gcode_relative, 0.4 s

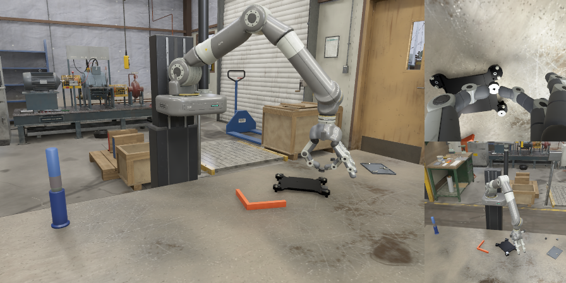R 590 324 67, 0 0 -100, 84 54 0, 15, tips 0 -22 158, 30 108 169, 0 16 160, -30 108 169. Base. Camera 1361 -598 426, -85 48 -22, 49 87 0

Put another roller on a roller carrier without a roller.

G91 G1 X-6.1 Y13.1 Z-22.9 A0.4 B-2.0 C-1.6 S0.5
